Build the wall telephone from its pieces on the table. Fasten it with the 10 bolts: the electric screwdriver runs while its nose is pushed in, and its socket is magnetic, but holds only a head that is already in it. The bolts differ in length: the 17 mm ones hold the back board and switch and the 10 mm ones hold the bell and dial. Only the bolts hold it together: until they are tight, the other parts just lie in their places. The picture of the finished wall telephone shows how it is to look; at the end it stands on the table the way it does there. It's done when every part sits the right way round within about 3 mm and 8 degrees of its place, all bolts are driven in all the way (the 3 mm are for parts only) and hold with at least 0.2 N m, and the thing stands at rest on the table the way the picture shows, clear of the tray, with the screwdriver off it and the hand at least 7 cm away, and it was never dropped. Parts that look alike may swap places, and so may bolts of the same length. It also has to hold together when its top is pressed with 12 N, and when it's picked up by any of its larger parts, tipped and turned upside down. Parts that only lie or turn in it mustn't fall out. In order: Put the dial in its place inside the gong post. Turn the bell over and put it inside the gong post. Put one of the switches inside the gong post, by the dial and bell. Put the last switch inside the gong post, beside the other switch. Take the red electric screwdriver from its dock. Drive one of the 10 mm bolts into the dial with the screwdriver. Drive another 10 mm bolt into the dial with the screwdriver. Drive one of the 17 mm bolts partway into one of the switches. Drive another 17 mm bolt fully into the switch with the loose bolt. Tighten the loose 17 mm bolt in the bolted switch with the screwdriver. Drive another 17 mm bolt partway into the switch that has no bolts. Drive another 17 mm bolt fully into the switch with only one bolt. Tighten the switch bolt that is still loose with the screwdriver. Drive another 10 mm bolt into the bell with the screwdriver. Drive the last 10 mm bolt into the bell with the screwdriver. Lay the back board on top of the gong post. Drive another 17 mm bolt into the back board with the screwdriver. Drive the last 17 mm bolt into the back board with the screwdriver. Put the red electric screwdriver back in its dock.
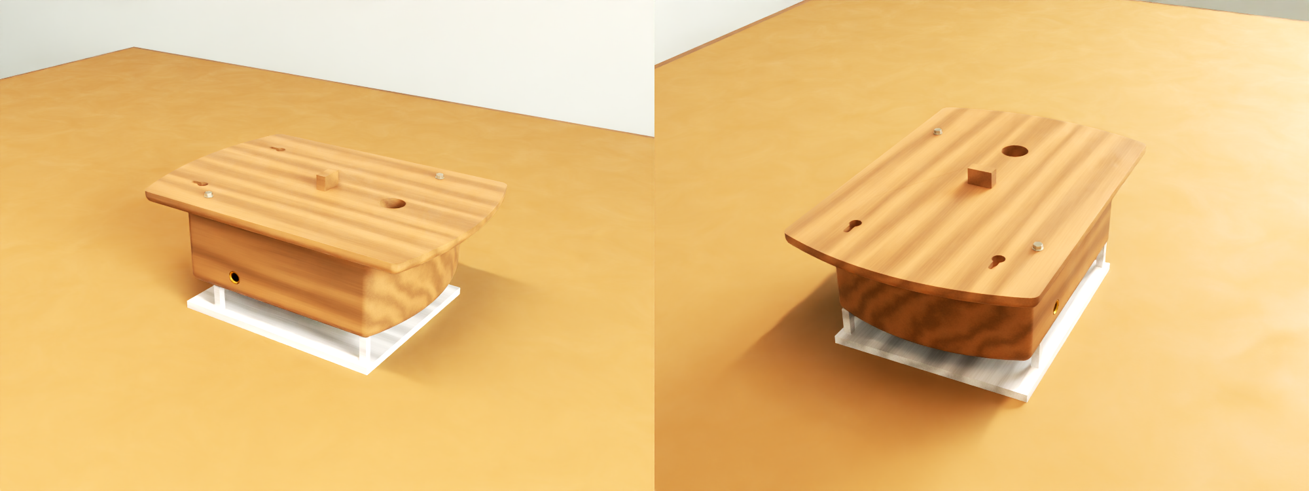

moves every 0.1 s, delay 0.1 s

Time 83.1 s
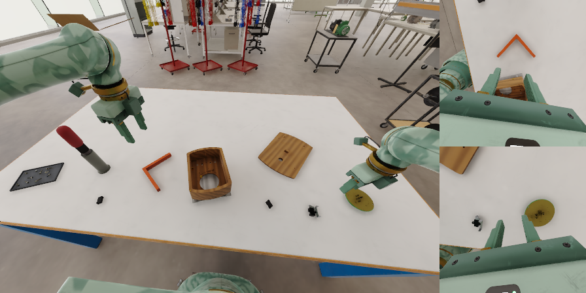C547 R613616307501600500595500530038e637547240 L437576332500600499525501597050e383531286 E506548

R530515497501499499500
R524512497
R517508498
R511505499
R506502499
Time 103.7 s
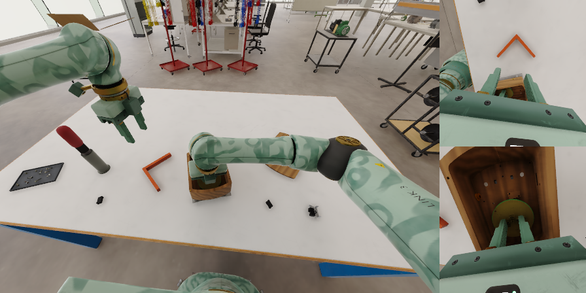C547 R490620320497598520598499520025e563560298 L437576332500600499525501597050e383531286 E506548

R500502499
R500501498
hold
R501499498
hold
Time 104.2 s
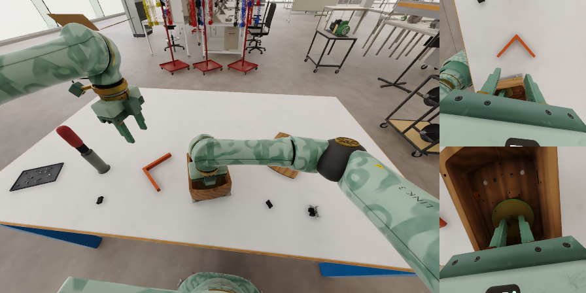C547 R491621319497598520598499520025e563561297 L437576332500600499525501597050e383531286 E506548

R500500499497501500500
R500501499494501499500
R500501499494500499500
R500502499494500499500
R500502499493500499500
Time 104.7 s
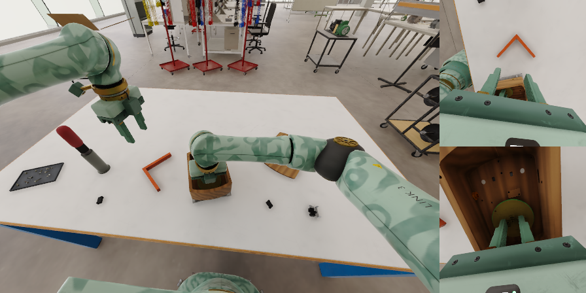C547 R491622319498599513598499520025e562560297 L437576332500600499525501597050e383531285 E506548

R500502499493500498500
R500502499493500498500
R500502499494500499500
R500502500496500500500
R500502500
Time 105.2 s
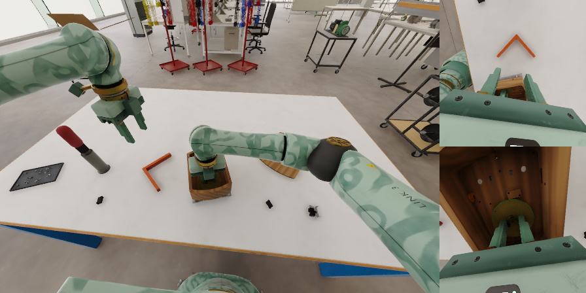C547 R490623319501600500598499520025e559561297 L437576332500600499525501597050e383531285 E506548

R500501500500500499500
R500501500
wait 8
R501501500500500500514
R501501500500500500509
hold
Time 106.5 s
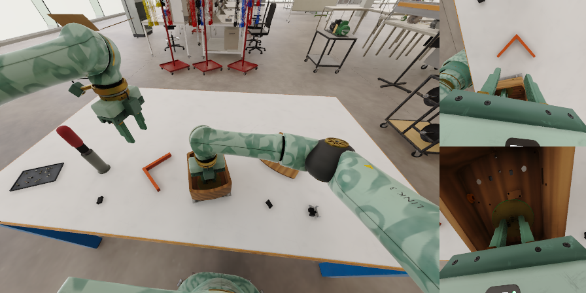C547 R490624320501600500598499520025e558561297 L437576332500600499525501597050e383531286 E506548

hold
hold
hold
hold
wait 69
R500496500
